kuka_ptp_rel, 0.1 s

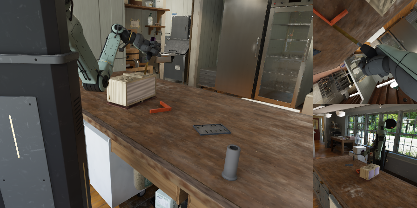R joints 15 33 103 -65 -93 -74, 546 -376 341, -51 -86 -1, 73 -43 -54, 0, tips 44 76 123, 27 49 79, 7 48 78, -13 45 72. Torso joints 576. Base. Camera -622 -312 425, 95 -3 -32, -3 -100 2

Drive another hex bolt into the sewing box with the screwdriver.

PTP_REL {A1 1.94, A2 0.20, A3 -0.77, A4 3.08, A5 -0.04, A6 -3.27}
